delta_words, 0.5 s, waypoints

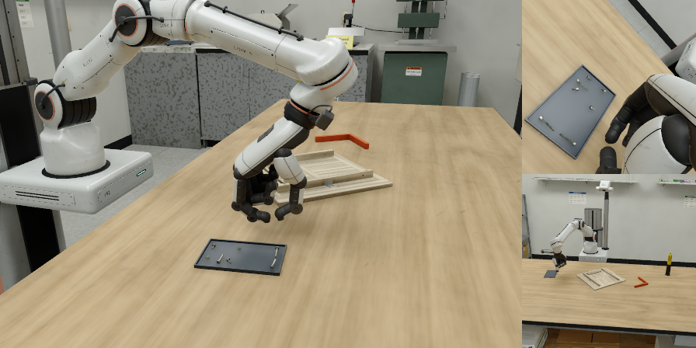R 20 363 742, 17 98 3, -98 17 10, 0, tips 24 52 155, 26 81 157, 9 62 105, -14 57 93, -30 56 85. Base. Camera 1167, 0 34 94, 100 1 0

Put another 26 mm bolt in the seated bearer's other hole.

R right 2 down 3 near 2 tipnear 3 ccw 6 tipleft 4t500500500i500500500m500500500r500500500l500500499 B500500500
